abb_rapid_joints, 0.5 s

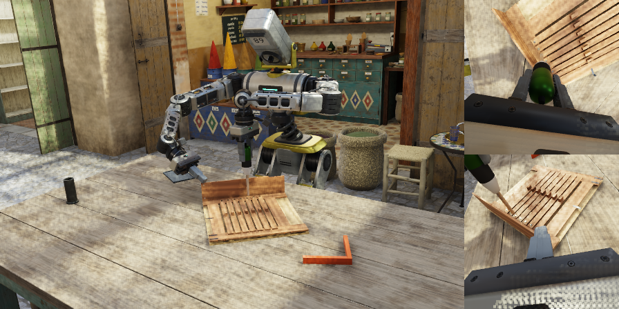R joints 80 24 -103 57 -24 52 -90, 566 -12 101, 1 85 -52, 100 -1 0, 0. L joints 92 31 -86 92 92 -94 -30, 475 120 180, 1 0 -100, 100 0 1, 35. Torso joints 359. Base. Camera 1705 1019 677, -75 -59 -30, -60 80 -6
T_ROB_R: MoveAbsJ [80.4,23.6,-102.5,56.5,-24.5,51.6,-89.5], vmax, fine, tool0;
T_ROB_R: g_MoveTo 0.0;
T_ROB_L: MoveAbsJ [91.9,31.5,-86.1,91.6,91.7,-94.5,-29.9], vmax, fine, tool0;
T_ROB_L: g_MoveTo 35.3;
Set_torso [358.7];
Set_base [0.0,0.0,0.0];

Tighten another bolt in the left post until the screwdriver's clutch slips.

T_ROB_R: MoveAbsJ [80.2,23.4,-102.9,56.3,-24.8,51.7,-89.5], vmax, fine, tool0;
T_ROB_L: MoveAbsJ [91.4,34.9,-85.9,95.7,91.7,-94.6,-29.1], vmax, fine, tool0;
T_ROB_L: g_MoveTo 25.7;
